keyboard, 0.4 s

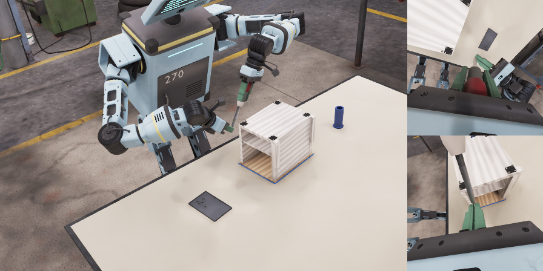R 1 1031 1503, 58 69 43, 59 0 -80, 2. L 61 920 1545, -39 88 -27, -46 -44 -77, 36. Base. Camera 1272, -6 57 82, 100 10 0

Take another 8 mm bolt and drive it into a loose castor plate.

R> x2 L> a1 s2 k14 e33 l10 x10
